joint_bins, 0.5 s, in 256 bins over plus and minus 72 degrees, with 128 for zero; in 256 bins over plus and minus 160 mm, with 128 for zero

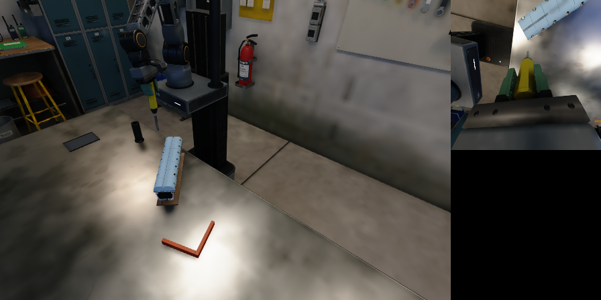R joints -29 7 119 14 54 87, 367 213 1083, -8 18 -98, 91 41 0, 30. Torso joints 565. Base. Camera 835 1017 1476, -60 -51 -62, -66 75 2

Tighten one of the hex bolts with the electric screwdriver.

114 136 122 128 120 155 41 128 128 128 128
